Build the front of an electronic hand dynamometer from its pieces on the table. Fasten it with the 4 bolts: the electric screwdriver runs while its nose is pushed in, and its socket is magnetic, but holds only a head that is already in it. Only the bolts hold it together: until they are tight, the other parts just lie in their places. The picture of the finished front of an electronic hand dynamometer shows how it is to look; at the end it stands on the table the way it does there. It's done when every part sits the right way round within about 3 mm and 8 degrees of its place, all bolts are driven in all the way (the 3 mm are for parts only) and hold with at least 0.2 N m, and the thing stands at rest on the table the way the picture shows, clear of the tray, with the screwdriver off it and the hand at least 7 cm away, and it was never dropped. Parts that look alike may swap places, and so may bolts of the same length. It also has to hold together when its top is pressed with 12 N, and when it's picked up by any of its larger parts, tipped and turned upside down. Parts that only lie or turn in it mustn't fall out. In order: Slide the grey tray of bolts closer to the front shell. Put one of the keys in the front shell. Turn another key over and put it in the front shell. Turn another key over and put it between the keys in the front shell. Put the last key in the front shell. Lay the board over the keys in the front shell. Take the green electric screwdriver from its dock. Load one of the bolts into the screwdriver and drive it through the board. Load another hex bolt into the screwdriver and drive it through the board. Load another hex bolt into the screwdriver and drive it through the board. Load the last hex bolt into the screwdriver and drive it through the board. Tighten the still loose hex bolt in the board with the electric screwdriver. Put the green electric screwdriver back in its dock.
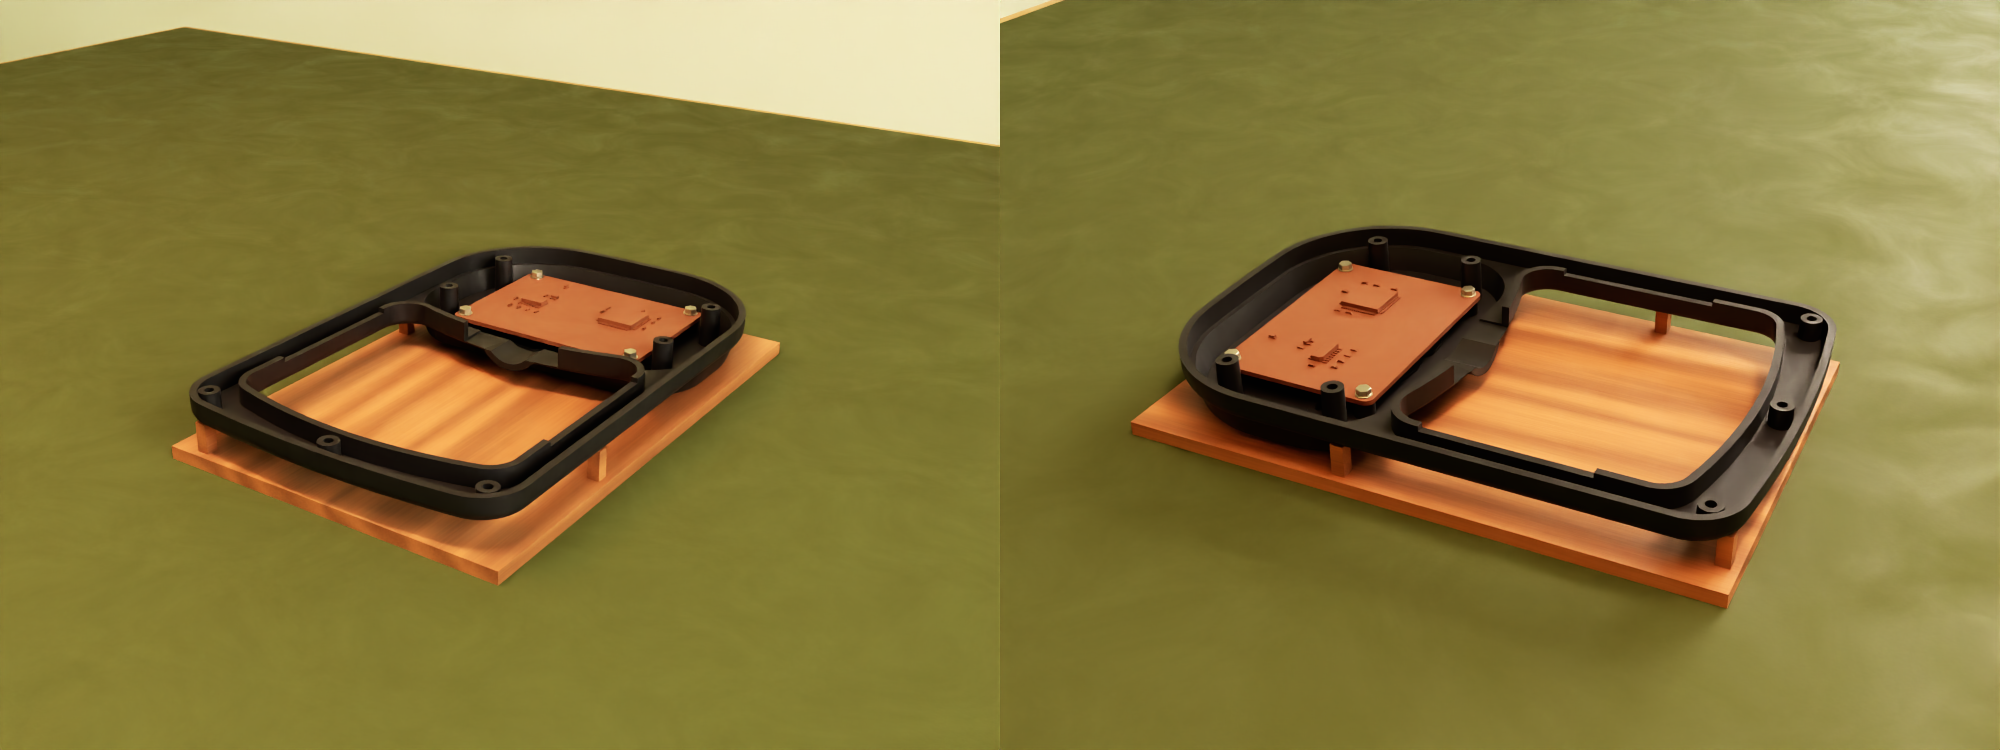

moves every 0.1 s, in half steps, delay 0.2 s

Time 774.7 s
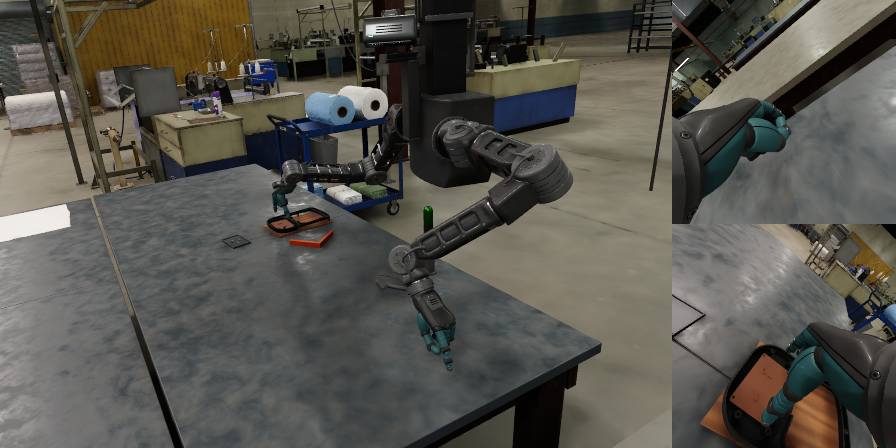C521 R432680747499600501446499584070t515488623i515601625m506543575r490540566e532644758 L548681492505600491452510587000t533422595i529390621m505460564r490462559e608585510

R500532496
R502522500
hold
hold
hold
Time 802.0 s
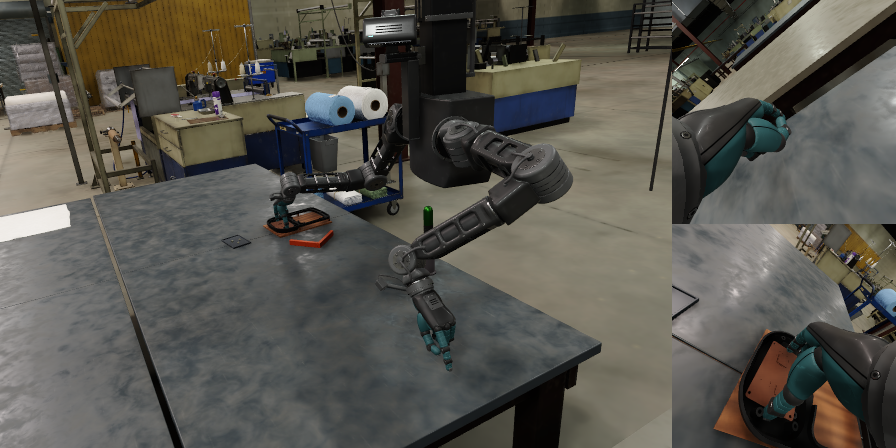C521 R432691745500600501453499588064t515493624i515599625m506544572r490541563e531648752 L548681492505600491452510587000t533422595i529390621m505460564r490462559e608585510

Rm500500497
Rm500500497r500501498
hold
hold
hold
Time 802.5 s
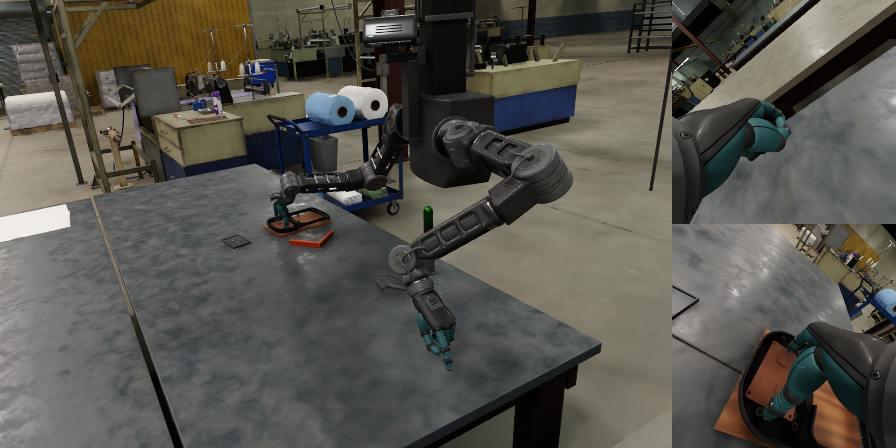C521 R432691745500600501453499588064t515493624i515599625m506544567r490541560e531648752 L548681492505600491452510587000t533422595i529390621m505460564r490462559e608585510

hold
Rm500501499
hold
hold
hold
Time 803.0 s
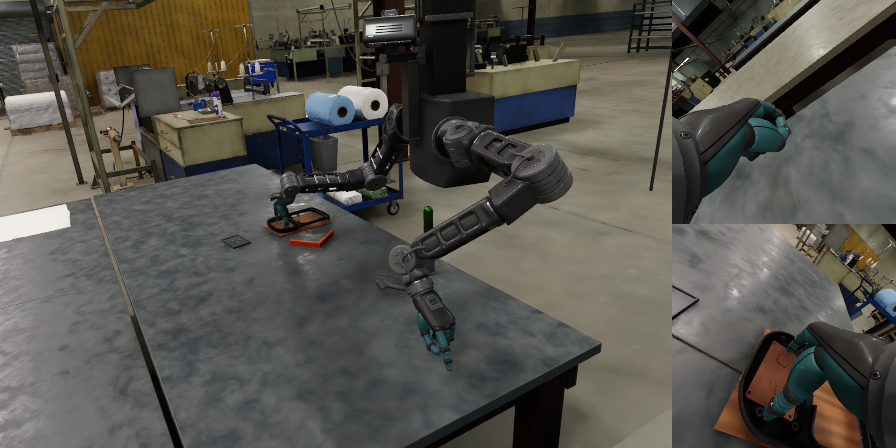C521 R432691745500600501453499588064t515493624i515599625m506544567r490542559e531648752 L548681492505600491452510587000t533422595i529390621m505460564r490462559e608585510

hold
hold
hold
hold
hold
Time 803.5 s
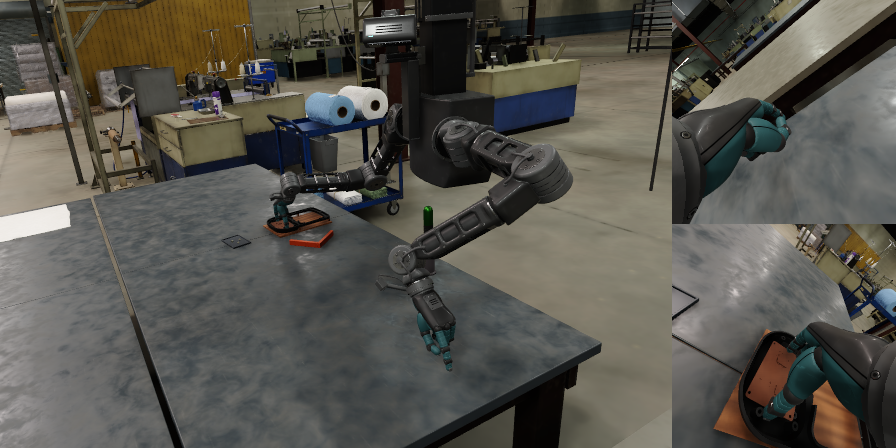C521 R432691745500600501453499588064t515493624i515599625m506545566r490542559e531648752 L548681492505600491452510587000t533422595i529390621m505460564r490462559e608585510

hold
hold
hold
hold
hold
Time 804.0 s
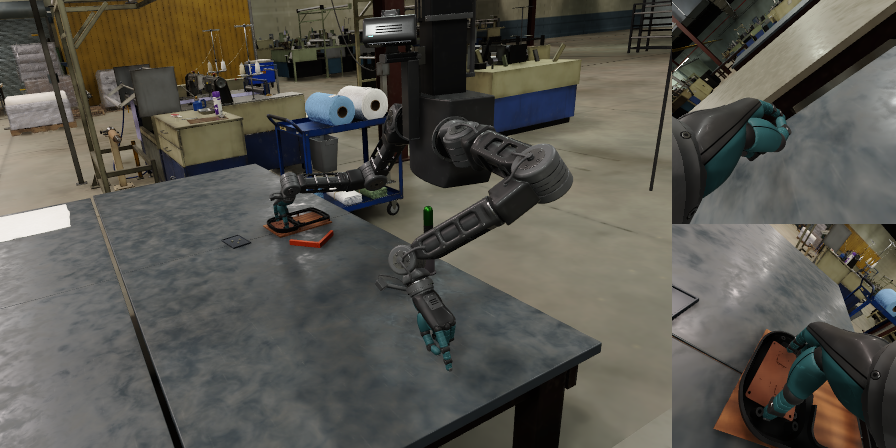C521 R432691745500600501453499588064t515493624i515599625m506545566r490542559e531648752 L548681492505600491452510587000t533422595i529390621m505460564r490462559e608585510

hold
hold
hold
hold
hold
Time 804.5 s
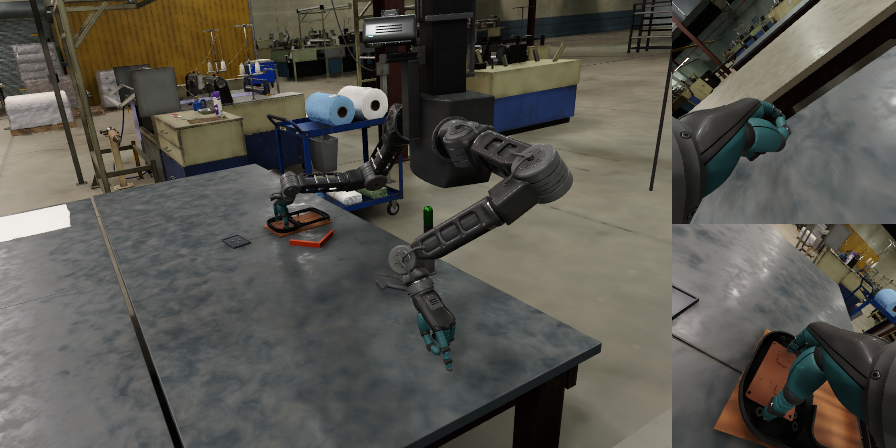C521 R432691745500600501453499588064t515493624i515599625m506545566r490542559e531648752 L548681492505600491452510587000t533422595i529390621m505460564r490462559e608585510

hold
hold
hold
hold
hold
